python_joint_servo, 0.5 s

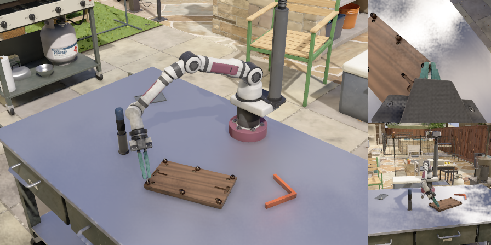R joints 17 62 66 30 64 -123, 564 -23 60, 28 54 -79, 87 -50 -3, 6. Camera 1370 1070 1114, -58 -63 -52, -72 69 -3
arm.servo_j([0.302, 1.090, 1.149, 0.519, 1.119, -2.155])
arm.gripper.move(0.006)

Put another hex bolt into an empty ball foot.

arm.servo_j([0.301, 1.095, 1.153, 0.526, 1.111, -2.159])
arm.gripper.move(0.000)
